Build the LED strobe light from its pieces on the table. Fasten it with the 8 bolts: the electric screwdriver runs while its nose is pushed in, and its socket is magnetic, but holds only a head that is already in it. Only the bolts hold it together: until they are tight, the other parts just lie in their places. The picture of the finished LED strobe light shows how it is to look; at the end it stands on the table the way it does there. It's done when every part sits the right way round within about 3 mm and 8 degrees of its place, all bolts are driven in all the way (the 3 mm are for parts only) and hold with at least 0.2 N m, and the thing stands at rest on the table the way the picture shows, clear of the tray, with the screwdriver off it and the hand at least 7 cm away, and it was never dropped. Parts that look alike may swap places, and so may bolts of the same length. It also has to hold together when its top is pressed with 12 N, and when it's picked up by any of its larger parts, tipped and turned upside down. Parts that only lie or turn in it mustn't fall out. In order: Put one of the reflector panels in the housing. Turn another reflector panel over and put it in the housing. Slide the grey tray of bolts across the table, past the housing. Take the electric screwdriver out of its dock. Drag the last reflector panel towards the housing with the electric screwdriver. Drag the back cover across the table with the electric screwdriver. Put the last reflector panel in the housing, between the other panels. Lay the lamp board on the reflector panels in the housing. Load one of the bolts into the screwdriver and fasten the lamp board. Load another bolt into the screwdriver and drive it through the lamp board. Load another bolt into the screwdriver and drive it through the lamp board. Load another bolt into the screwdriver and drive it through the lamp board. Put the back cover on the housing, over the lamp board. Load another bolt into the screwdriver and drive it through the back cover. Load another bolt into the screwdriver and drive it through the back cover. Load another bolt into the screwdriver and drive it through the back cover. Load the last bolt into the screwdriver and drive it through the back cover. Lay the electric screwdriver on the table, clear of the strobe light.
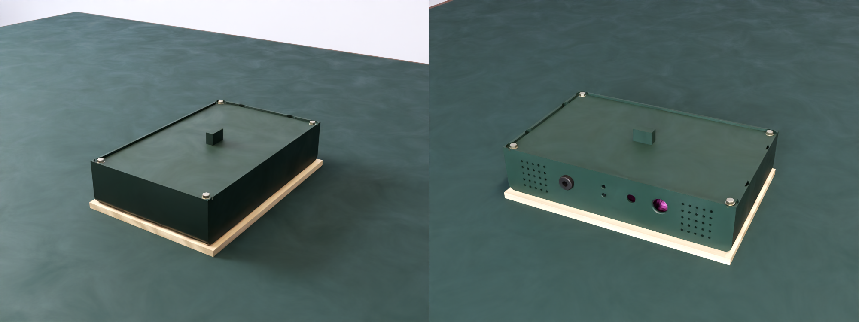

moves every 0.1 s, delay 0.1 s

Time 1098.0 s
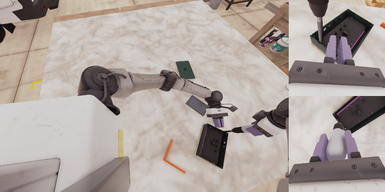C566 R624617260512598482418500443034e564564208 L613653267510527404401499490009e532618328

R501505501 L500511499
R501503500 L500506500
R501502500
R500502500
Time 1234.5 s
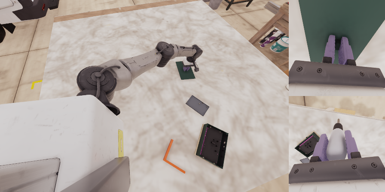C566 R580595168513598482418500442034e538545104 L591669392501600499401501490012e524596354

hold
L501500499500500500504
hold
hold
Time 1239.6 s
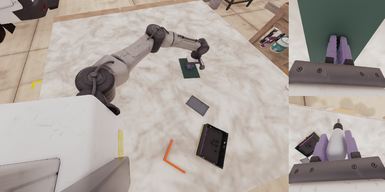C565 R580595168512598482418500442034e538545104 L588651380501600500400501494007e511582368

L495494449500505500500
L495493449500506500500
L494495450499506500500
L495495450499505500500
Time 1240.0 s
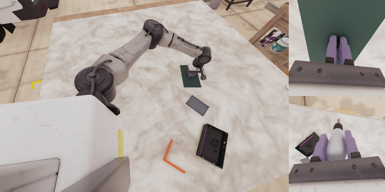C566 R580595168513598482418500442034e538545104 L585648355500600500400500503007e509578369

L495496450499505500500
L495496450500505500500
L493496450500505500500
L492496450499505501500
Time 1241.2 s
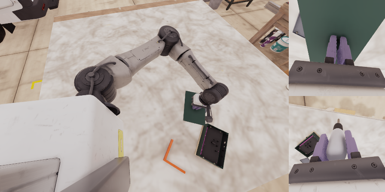C566 R580595168513598482418500442034e538544104 L577641294500600500403500525007e527579356

L494495451500506500500e525499472
L494494450500505500500
L493494449500505500500
L492495448499505500500
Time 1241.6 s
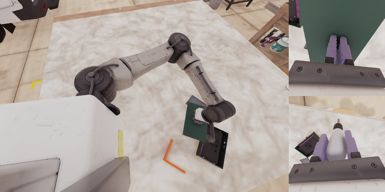C566 R580595168513598482418500442034e538545104 L574640273500600500405500533007e538579344

L492496449499505500500
L493496450500505500500e521499460
L494495449500506500500
L496495449499506500500
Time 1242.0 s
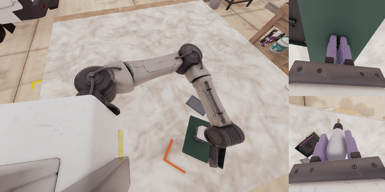C566 R580595168512598482418500442034e538545104 L570638251500600500408500540007e547581328

L495497455499504500500
L495497464500503500500
L497498477
L499499489500501500500
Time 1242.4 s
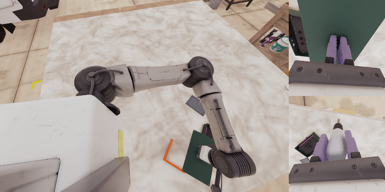C566 R580596168512598482418500442034e538545104 L568637232499600500411500546007e553582311

hold
L500499500
hold
hold
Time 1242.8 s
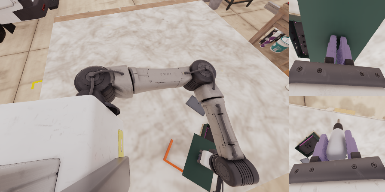C565 R580596168513598482418500442034e538545104 L568637229499600500412500547007e554582308

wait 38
L501500500
L506502502
L512505505e500499502
L524510510500501501500
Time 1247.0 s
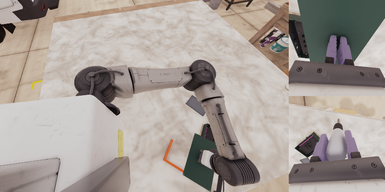C566 R580596168512598482418500442034e538545104 L570637229499600500412500547007e554582308

L535513513499501502500
L542516516499500502500
L544519518499500502500
L545520519e500508492
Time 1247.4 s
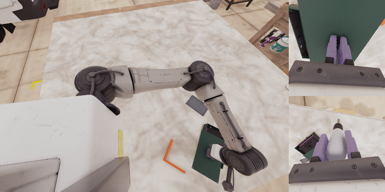C566 R580595168513598482418500442034e538545104 L587644236496600498412497547007e553585309

L545520518500500501500
L539521515500500501500
L530522512500500501500
L517522507
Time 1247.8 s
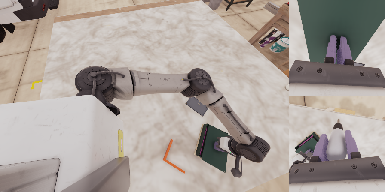C566 R580596168512598482418500442034e538545104 L602653242493600498412495547007e553589304

L507520502500500500500
L502514501
L501507500
L502502501
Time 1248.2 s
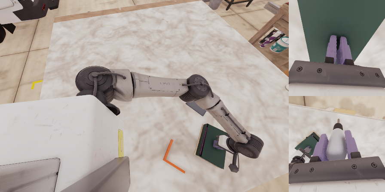C566 R580596168512598482418500442034e538545104 L605660244493600498412495547007e553594300

hold
L502500500
L502500500
L502501501
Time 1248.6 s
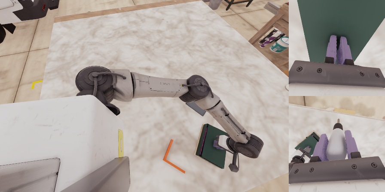C566 R579596168512598482418500442034e538545104 L606661244493600498412495547007e553594300

L502502501500501498500
L502503502
L500503501499500498500
L500503500500500498500
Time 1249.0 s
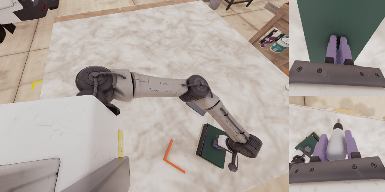C566 R580596168512598482418500442034e538545104 L606661244495600498412497548007e553594300

L500503500500500498500
L500502499
L500502499499500499500
L499502499
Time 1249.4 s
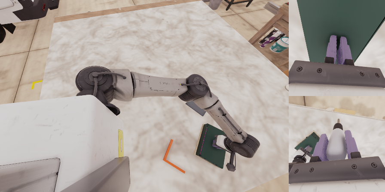C565 R580596168512598482418500442034e538545104 L606662244499600498412500547007e552595301

L499502499500500500500
L499502499
hold
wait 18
L499501499e502497500
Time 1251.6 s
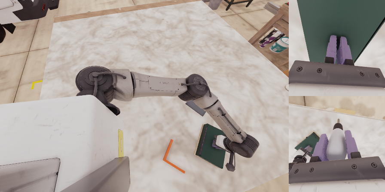C565 R580596168513598482418500442034e538545104 L606662244500600498412501547007e552595302

L499498499
L498495499500500501500
L496493498499500504500
L495494498499500506500
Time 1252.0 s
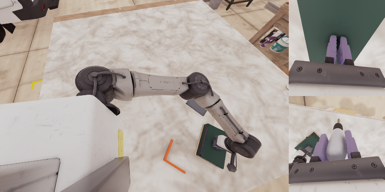C566 R580595168513598482418500442034e538545104 L605660244498600498412499547007e553593302

L497498499500500505500
L500502500
L502502500500500500500
L503500501
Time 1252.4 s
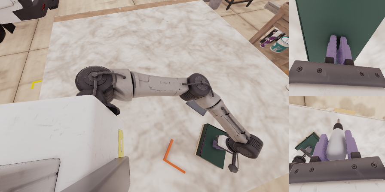C566 R580595168512598482418500442034e538545104 L604660244493600498412495547007e553593301

L504499501
L503499501
L502500500
L503500501
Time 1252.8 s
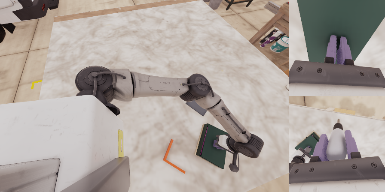C566 R580595168513598482418500442034e538545104 L605660244493600497412495548007e553593300

L503499500
L503499500
L503500500500501498500
L502501500500500497500
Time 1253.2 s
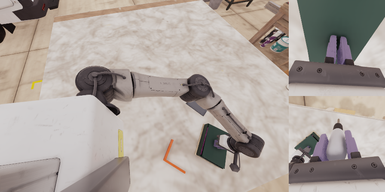C566 R580595168512598482418500442034e538545104 L606660244494600498412496548007e553593300

L501502500500500497500
L501503500
L500503500500500498500
L499503500500500498500
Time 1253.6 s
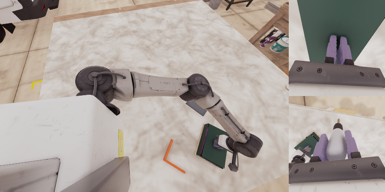C566 R580595168513598482418500442034e538545104 L607661244497600498412498547007e553593301

hold
L499502500500500500500
hold
L499503500500500500500
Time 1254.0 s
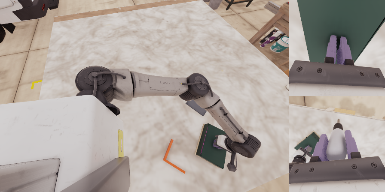C566 R580595168513598482418500442034e538545104 L606661244499600498412500548007e553593301

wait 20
L499501500
L499499500
L498496500500500501500
L495492498500500504500
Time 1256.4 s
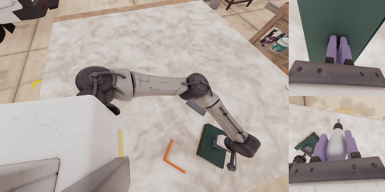C566 R580595168512598482418500442034e538545104 L606661245499600498412500548007e553593302

L492492497499500506500
L495497498499500504500
L499502500
L502502500
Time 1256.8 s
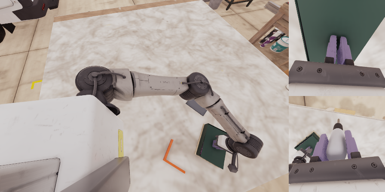C566 R580595168513598482418500442034e538545104 L604659244493600497412495548007e553593302

L503500500
L503499500
L503500501
L503500501
